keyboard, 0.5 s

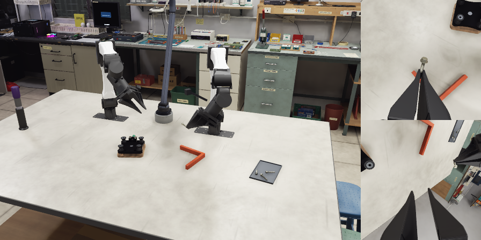R -168 562 1345, 59 65 -48, 76 -64 7, 24. L 29 596 1250, -58 79 -20, -6 21 98, 4. Camera 777, 0 41 91, 100 1 0

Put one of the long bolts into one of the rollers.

R> d88 r21 s3 k14 q10 j3 L> a47 r16 w58 k1 e8 j6 x4
